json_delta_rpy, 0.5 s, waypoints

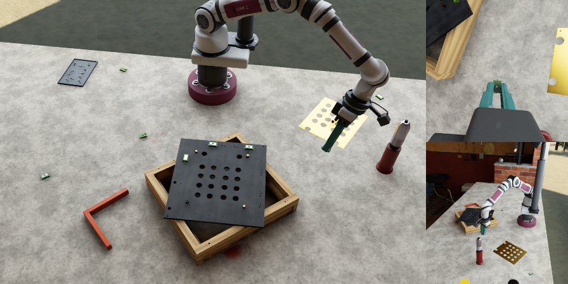R 306 372 99, 15 -28 -95, -84 47 -27, 12. Camera 1135 170 966, -67 -10 -73, -15 99 0

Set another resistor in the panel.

{"arm": {"position": {"x": 39.0, "y": -41.7, "z": 61.4}, "rotation": {"roll": -25.9, "pitch": -13.9, "yaw": 17.7}, "grip": 0.00}}
